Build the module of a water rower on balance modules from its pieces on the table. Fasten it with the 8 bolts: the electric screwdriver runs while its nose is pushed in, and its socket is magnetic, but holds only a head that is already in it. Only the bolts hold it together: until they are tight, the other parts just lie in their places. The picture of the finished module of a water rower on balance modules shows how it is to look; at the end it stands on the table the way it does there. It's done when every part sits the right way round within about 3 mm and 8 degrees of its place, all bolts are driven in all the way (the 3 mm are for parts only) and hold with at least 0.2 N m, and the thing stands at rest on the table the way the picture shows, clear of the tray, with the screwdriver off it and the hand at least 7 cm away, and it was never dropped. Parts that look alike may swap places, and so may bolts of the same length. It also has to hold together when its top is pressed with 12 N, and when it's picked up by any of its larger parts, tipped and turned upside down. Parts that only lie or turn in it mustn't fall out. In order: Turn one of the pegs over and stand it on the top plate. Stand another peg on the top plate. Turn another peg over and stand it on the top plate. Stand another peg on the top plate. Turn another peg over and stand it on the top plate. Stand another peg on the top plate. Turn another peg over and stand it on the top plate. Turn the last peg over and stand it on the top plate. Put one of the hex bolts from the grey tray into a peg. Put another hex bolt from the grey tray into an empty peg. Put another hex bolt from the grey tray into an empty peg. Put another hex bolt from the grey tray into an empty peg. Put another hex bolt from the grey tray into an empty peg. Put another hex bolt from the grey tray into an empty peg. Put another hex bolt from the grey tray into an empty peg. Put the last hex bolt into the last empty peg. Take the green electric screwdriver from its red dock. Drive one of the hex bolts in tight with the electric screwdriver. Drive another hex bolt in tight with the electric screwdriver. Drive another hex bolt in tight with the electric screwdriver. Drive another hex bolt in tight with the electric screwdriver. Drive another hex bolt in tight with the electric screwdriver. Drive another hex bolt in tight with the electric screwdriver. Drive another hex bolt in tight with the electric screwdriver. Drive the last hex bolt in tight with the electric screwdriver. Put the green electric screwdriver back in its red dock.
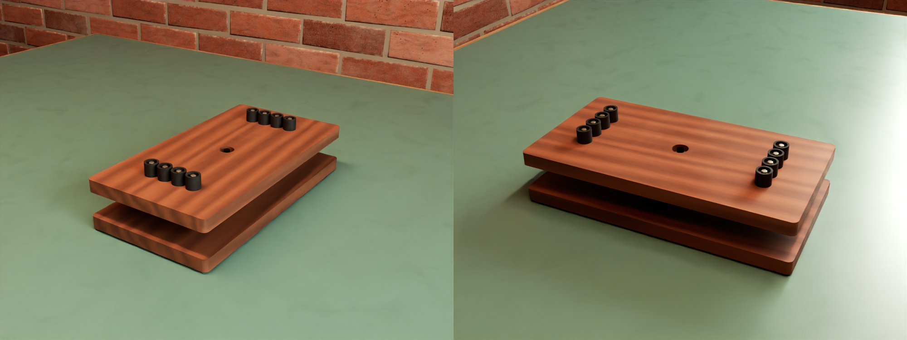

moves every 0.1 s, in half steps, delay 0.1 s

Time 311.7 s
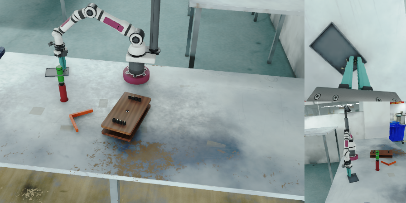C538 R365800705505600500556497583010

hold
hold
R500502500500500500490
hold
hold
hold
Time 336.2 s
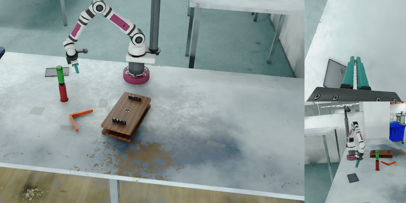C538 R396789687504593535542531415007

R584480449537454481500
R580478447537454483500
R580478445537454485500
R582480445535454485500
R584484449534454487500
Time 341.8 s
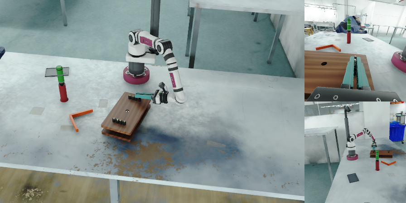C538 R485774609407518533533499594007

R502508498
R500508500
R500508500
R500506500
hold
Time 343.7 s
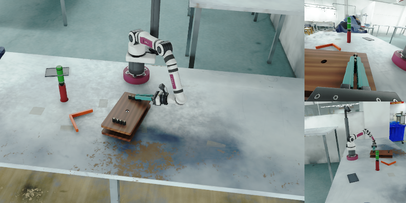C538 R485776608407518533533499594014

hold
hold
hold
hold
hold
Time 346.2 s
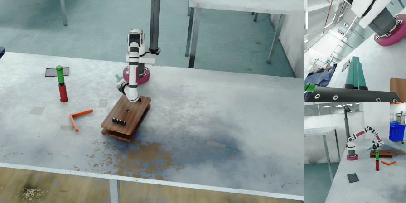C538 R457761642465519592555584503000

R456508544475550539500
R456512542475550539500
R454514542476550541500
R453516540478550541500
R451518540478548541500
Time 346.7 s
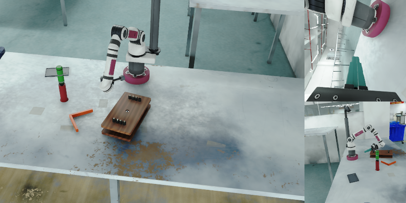C538 R448764655499533594514593467000

R451518540476548541500
R451516540476550541500
R451516536478550541500
R451514536478550541500
R449514534478552541500
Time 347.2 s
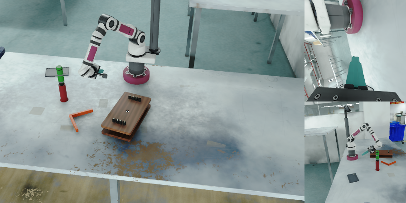C538 R437770665524555580463581455000

R445514534481552539500
R439514534483552539500
R437516534485554539500
R437520532487556538500
R437522534487556536500
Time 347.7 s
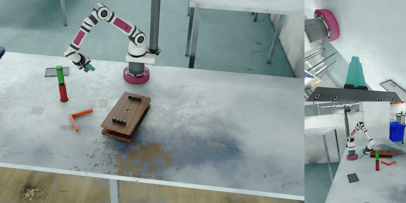C538 R423775672534577554420554474000

R433524536489556534500
R429526537491558534500
R427528539491558534500
R425530539491558534500
R423530537491558534500
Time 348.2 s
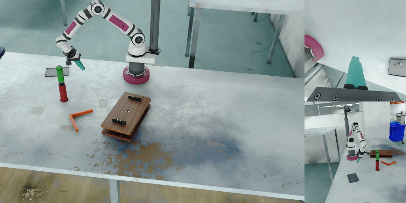C538 R406782680532591528406528518000

R425530535491558534500
R425528535493560534500
R425524535493560536500
R427520535493558534500
R433518534495550530500
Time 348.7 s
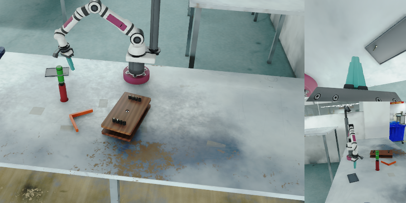C538 R386790688514599508424506565000

R443518530497542526500
R459514521497530520500
R474510511498520512500
R486506505
R494502502500502504500
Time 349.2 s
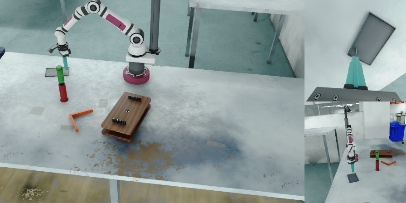C538 R374793694500600502446498584000

hold
hold
R500500500
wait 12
R496502498
R492506494
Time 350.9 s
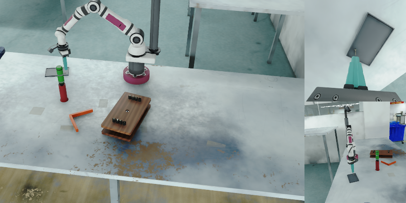C538 R373793694499600502446498584000

R488510492
R486512490500502500500
R484514489
R486514491
R490514494
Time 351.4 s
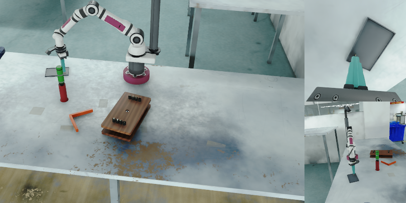C538 R370796691499600502447498585000

R494512496
R498508498
R500506500
R500504500
hold
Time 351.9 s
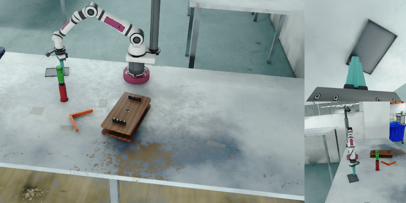C538 R369799691499600502447498585000

hold
R502502502
R504502506
R506502508
R508502508
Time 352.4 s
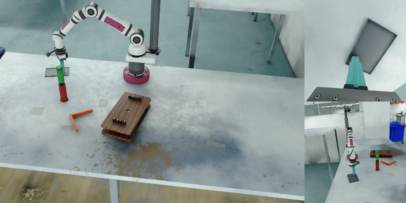C538 R369799691499600502447498585000

R508502508
R508502508
R506502506
R504502504
hold
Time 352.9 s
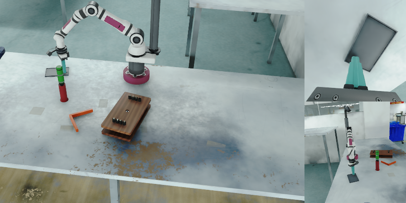C538 R371799693499600502447498584000

R502500502
R502496502
R502488502502500498500
R504480502
R508472502502500496500
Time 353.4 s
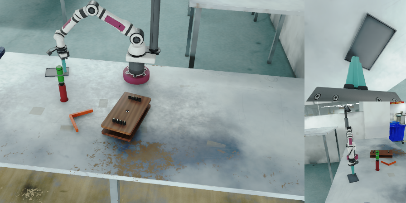C538 R371798693499600503447497585000

R510470504504500494514
R510470504504500494510
R508476504504500494500
R506484502502500494500
R504490502
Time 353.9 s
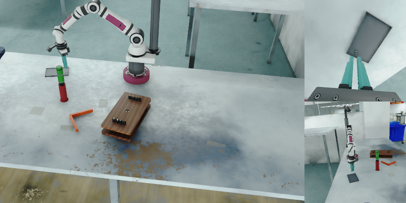C538 R374790695504600506446497584010

hold
hold
hold
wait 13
R498504498500498500500
R494510496500496500500
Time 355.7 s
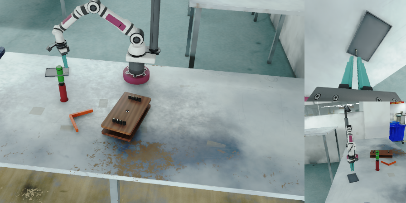C538 R374789695505600506446498584010

R490516496500492500500
R488522494500488500500
R486526493500488500500
R486526493500488500500
R490526496500490502500
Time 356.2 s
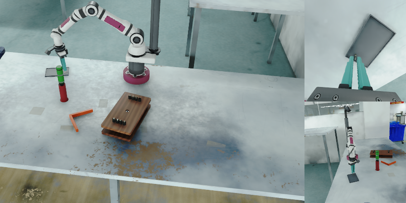C538 R371795693505600506439498580010

R494524496500494502500
R496518498
R498514500500498500500
R500510500
R500508500
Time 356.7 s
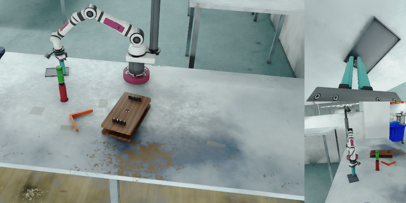C538 R370800693504600507436498577010

hold
R500502500
hold
R500502500500500500490
hold
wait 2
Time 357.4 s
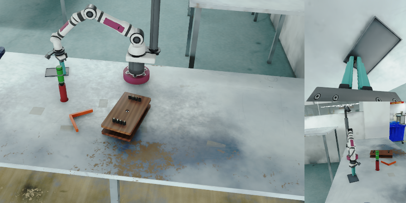C538 R370800693504600506436498576007

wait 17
R500498500
R500492500
R504482496500498498500
R512476492502492496500
R525472485502478492500
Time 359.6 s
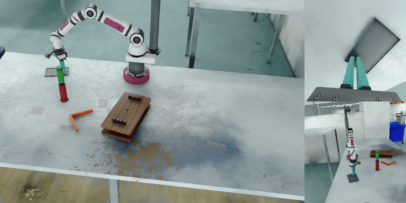C538 R371798692505600507435498576007

R539470477505466486500
R553470466507454480500
R564472458507446476500
R570474454509442474500
R572476455511440474500
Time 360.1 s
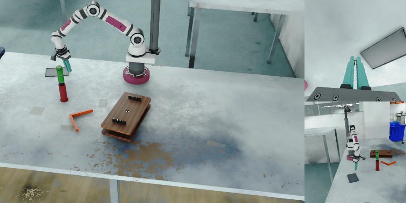C538 R384790685514598516412505547007

R574476457513438472500
R574474459513438472500
R574472459515440473500
R574470457517440471500
R572472455517440469500
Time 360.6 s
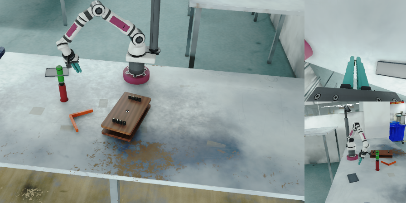C538 R403783675520590538403523496007

R568476454517442469500
R564478456519444467500
R562482458519446465500
R559484462519448463500
R557486466521450461500
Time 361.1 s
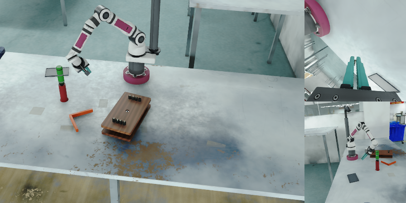C538 R420776666517576562427552456007

R557488468522452459500
R555490468522452457500
R555492468522450459500
R557492466522450459500
R559492468522452459500
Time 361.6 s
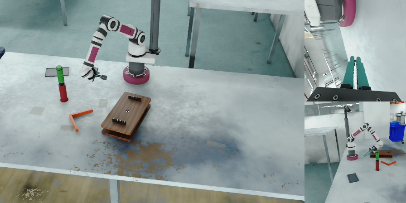C538 R433772658508557582474580446007

R557492470522454459500
R553492470521452461500
R551488470523452461500
R553486468525452461500
R551486466525452461500
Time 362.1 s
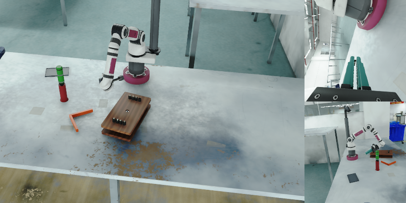C538 R445768650486540591526590464007

R553488464527454461500
R553490462527454461500
R553490464529452461500
R553490466531452463500
R553492466533452465500
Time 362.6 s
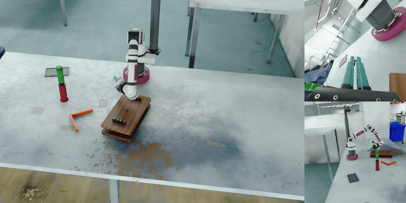C538 R456765641461528588560580501007

R555496466535452465500
R557500468537452467500
R557504470539452469500
R555508472539452471500
R557510472539454471500
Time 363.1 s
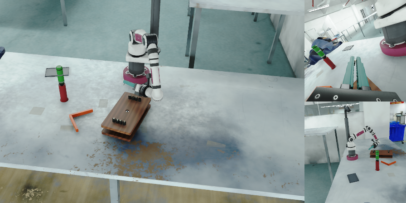C538 R471764629429517569567547557007

R557512472539454471500
R555512472537454473500
R549512476535458477500
R539512477531464479500
R529510483523474485500
